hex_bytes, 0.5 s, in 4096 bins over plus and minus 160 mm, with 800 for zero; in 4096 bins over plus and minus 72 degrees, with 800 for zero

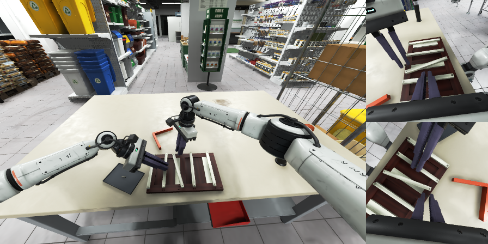R -19 490 394, -18 98 -10, -48 0 88, 14. L -81 492 310, 74 67 3, 5 0 -100, 8. Base. Head -4 38. Camera 530, 0 61 79, 100 0 0

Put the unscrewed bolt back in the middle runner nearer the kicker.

82D8017EC8006CE802E3B7C780282E800800800EDF800800800800800
